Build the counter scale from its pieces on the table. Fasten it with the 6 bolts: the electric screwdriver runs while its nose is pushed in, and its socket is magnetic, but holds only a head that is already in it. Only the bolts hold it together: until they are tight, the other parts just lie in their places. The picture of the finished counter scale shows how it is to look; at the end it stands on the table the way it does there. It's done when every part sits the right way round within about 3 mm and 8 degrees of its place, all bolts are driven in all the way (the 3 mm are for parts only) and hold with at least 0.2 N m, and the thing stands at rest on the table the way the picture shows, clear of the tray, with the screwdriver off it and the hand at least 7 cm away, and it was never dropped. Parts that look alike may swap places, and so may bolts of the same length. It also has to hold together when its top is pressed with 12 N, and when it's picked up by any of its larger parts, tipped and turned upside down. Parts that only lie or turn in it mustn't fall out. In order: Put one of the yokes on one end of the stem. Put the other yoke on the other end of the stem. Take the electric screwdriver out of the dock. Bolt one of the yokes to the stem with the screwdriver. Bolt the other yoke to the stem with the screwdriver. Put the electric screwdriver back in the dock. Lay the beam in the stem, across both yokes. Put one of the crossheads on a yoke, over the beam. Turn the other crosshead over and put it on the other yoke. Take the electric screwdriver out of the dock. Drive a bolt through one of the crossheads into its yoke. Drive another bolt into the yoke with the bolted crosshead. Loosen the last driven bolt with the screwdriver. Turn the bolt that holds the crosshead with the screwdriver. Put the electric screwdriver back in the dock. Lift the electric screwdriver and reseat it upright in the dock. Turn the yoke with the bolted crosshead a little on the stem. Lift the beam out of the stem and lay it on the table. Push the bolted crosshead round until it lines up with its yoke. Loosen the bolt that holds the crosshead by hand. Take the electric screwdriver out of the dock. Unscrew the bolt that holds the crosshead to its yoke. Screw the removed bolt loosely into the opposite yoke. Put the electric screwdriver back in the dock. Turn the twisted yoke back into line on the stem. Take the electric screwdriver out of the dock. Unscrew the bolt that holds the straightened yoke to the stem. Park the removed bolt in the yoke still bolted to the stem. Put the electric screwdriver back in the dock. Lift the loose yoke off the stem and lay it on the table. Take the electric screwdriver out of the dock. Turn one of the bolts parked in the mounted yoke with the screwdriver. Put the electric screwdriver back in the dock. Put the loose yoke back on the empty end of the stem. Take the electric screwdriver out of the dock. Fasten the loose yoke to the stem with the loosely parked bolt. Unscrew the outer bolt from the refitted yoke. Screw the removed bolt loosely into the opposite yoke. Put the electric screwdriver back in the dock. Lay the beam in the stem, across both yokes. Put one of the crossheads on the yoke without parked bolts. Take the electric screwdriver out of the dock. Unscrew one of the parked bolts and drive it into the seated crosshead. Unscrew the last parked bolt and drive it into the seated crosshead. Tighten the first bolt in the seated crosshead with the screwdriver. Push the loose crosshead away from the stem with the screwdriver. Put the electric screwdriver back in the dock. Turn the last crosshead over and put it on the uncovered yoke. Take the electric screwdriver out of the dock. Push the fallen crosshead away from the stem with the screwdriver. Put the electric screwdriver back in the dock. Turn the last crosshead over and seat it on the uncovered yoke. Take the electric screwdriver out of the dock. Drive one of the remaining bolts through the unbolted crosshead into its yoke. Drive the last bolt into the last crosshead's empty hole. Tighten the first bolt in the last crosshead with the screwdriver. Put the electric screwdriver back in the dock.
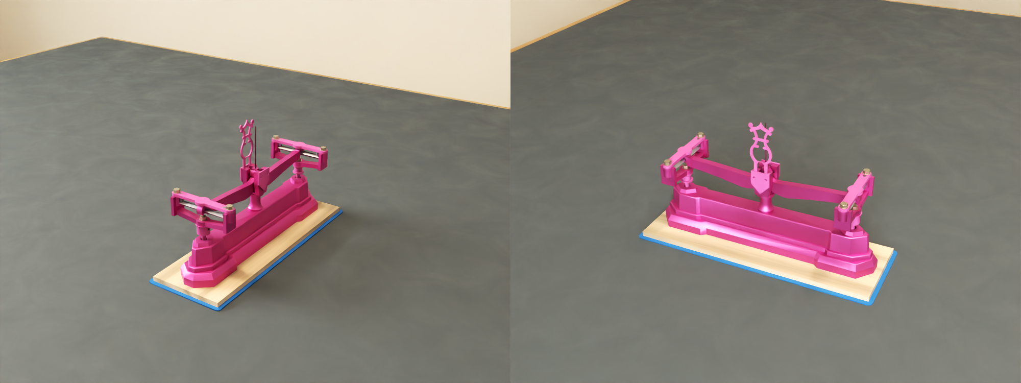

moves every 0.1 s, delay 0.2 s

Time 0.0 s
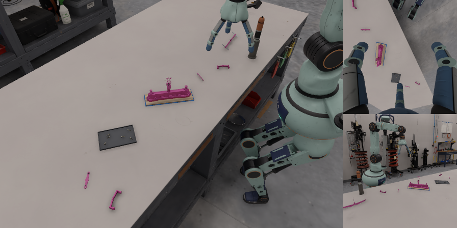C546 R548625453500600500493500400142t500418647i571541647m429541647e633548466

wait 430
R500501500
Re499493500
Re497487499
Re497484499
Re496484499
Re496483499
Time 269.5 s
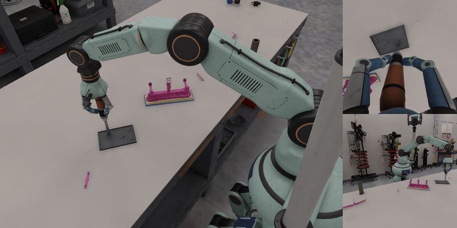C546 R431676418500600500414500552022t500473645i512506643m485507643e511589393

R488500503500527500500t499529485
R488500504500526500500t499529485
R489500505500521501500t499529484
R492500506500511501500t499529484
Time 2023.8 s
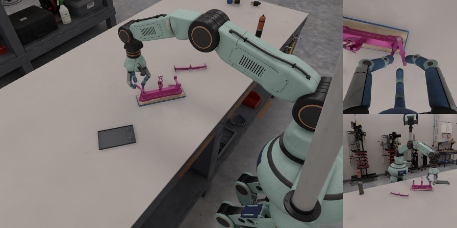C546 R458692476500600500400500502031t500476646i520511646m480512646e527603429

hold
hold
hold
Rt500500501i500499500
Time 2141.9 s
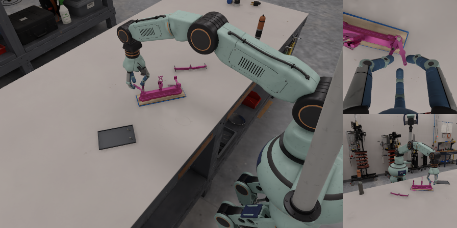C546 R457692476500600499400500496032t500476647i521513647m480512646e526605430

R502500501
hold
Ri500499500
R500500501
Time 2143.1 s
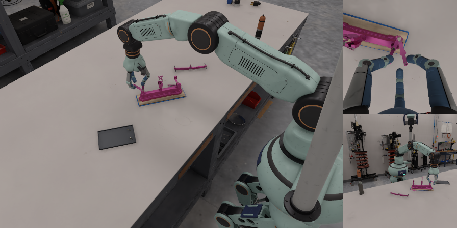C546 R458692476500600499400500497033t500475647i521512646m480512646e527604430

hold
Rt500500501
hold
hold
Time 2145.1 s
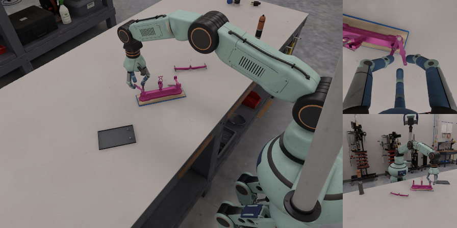C546 R458692476500600500400500499031t500476647i521512647m480512646e527604429

hold
hold
hold
hold
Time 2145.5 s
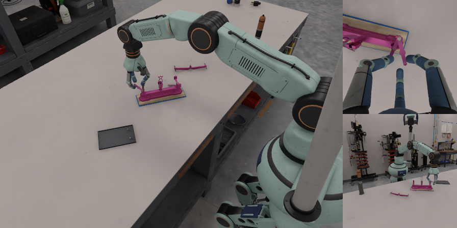C546 R458692476500600500400500499032t500476647i521512647m480512646e527604429

hold
hold
hold
Rt500499500
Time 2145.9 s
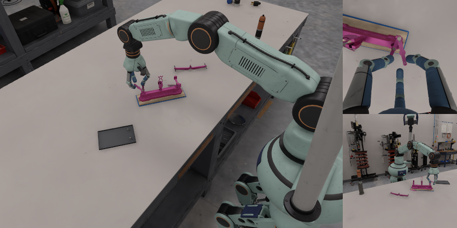C546 R458692476500600500400500499031t500476647i521512647m480512646e527604429

hold
hold
hold
hold
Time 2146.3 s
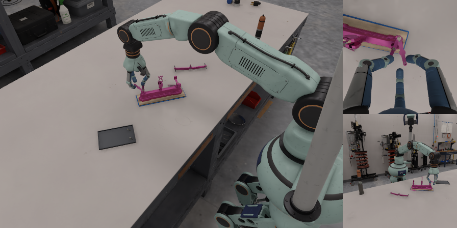C546 R458692476500600500400500499032t500476647i521512647m480512646e527604429

hold
hold
hold
hold
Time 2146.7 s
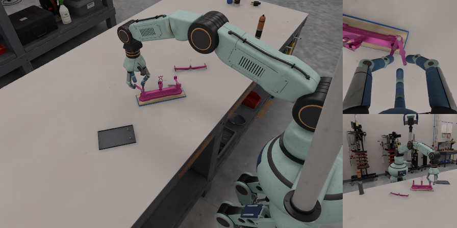C546 R458692476500600500400500499032t500476646i521512647m480512646e527604429

hold
hold
hold
R501500501500501500500
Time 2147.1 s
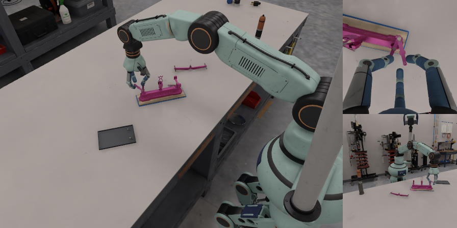C546 R458692476500600500400500499032t500476646i521512647m480512646e527604429

hold
R501499501500501500500
R501499501500501500500
hold
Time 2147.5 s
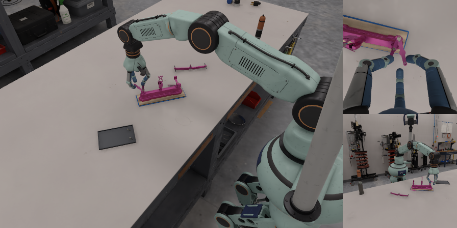C546 R458692476500600500400500501032t500476646i521512647m480512646e527604430

hold
hold
hold
hold
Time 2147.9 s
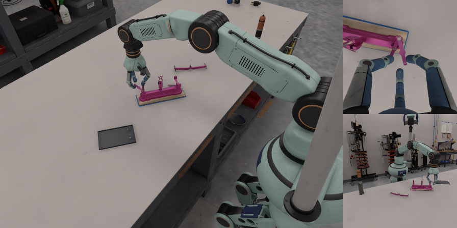C546 R458692476500600500400500501032t500476646i521512647m480512646e527604430

hold
hold
hold
hold
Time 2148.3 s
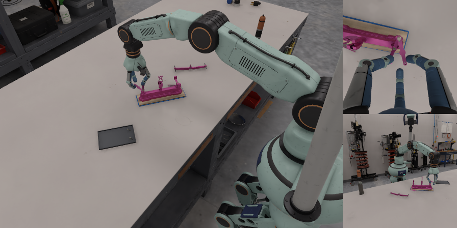C546 R458692476500600500400500501032t500476646i521512647m480512646e527604430

hold
hold
hold
hold
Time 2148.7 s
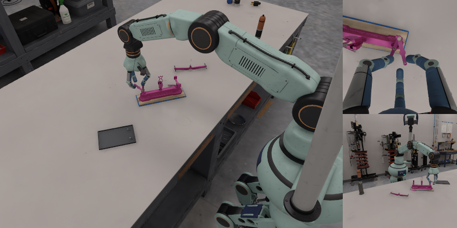C546 R458692476500600500400500501032t500476646i521512647m480512646e527604430

Ri500499500
hold
hold
hold
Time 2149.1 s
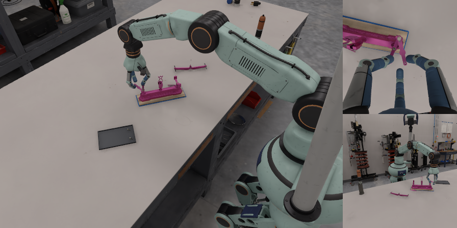C546 R458692476500600500400500501032t500476646i521512647m480512646e527604430

hold
Ri499500500
Rt500499501
hold
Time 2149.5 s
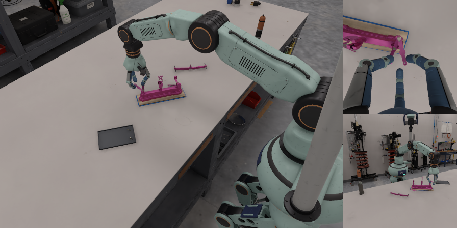C546 R458692476500600500400500501032t500476646i521512647m480512646e527604430

hold
R501500501500501500500
Rt500499500
R501501501500501500500
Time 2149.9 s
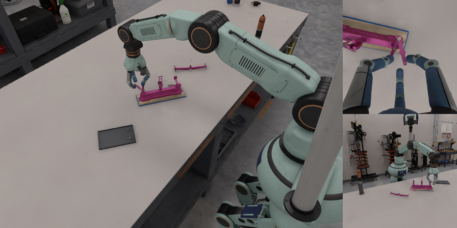C546 R458692476500600500400500501032t500476647i521512647m480512646e527604430

R501501501500501500500
hold
hold
Ri500499499
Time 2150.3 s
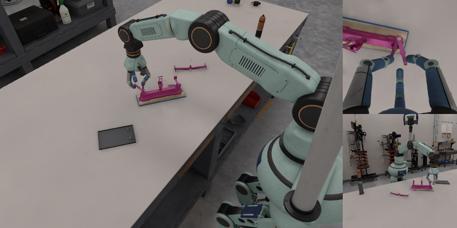C546 R458692477500600500400500503032t500477647i521512647m480512646e527603430

hold
Rt500498500
hold
hold
